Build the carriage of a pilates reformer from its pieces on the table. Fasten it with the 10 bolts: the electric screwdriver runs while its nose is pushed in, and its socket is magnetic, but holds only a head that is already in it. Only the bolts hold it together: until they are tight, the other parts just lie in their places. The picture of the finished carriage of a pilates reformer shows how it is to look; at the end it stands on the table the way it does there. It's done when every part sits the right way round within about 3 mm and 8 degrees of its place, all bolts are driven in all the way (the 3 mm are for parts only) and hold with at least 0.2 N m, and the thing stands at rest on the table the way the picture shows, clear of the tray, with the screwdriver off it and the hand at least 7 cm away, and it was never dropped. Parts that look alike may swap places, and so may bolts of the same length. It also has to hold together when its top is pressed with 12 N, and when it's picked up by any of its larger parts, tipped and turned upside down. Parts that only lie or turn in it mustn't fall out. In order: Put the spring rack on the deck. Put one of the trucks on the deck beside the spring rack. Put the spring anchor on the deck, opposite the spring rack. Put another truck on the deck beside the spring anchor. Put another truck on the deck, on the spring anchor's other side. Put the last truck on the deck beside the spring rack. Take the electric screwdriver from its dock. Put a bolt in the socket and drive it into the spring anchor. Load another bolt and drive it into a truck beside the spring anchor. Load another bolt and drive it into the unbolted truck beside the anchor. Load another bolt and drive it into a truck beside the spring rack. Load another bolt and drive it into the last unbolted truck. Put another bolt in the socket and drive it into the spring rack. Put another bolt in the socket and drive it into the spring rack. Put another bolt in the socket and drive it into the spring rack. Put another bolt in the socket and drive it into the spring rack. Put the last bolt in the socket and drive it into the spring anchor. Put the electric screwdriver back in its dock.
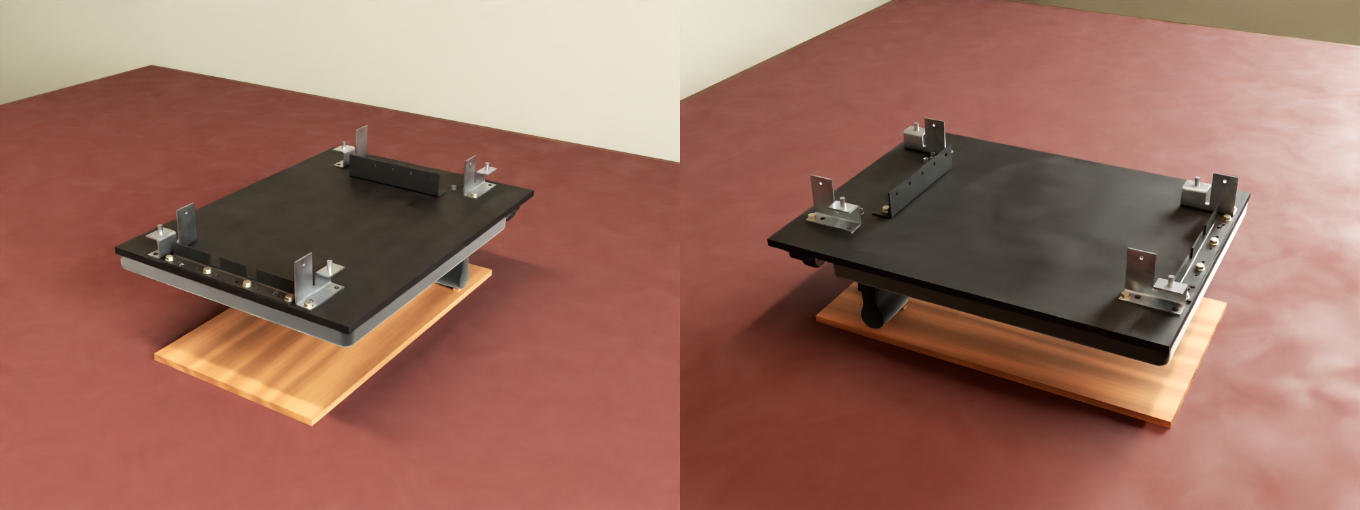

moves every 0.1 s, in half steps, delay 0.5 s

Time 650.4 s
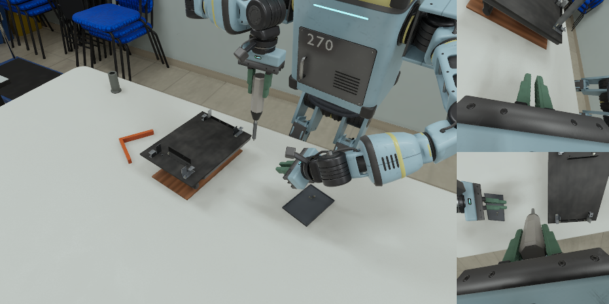C542 R517623447501600499412501548033e475582511 L540675425458566562554462576009e632605395

R464500570 L545524496473444450500e409424545
R461500575 L545522496474448458500e437462533
R458498579 L545526498475452466500e463494517
R466504570 L544534500479462475500e481518505
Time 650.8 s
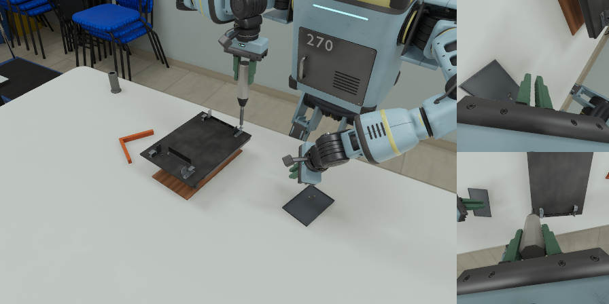C542 R508623464501600499413501549033e466583527 L550681426477587543502456590009e623587395

R475506551 L540536500484474484500e494528499
R483522534 L536538501491486491500e503534494
R489538521 L530536504497494495500e509532491
R494542511 L520524503
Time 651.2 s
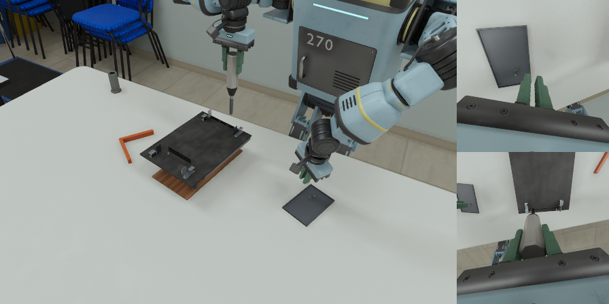C542 R499623480501600499413501549033e462584545 L560686425499598521452482586009e606572402

R501542504 L514516502e509516495
R502534500 L508510501
R500524498
R498516498
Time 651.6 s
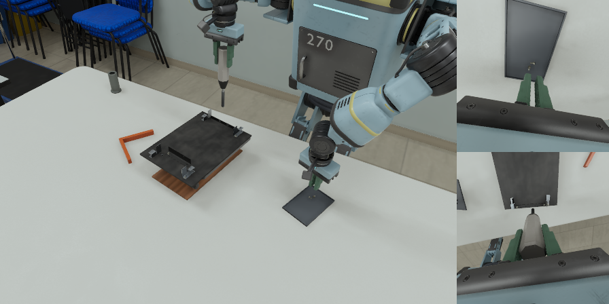C542 R493626492501600499413501549033e461586560 L569694426509599510433499575009e604577402

R500512498
hold
R500500500
hold
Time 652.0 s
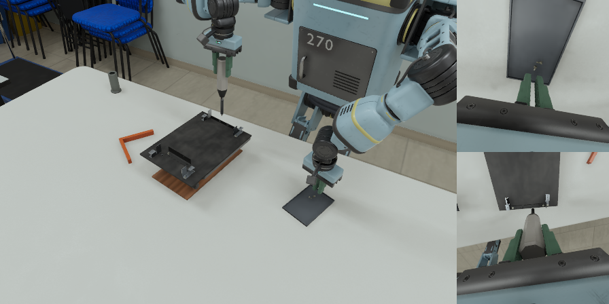C542 R493635493501600500413501549033e462589563 L572698426510599509433500574009e606581401

hold
hold
hold
hold
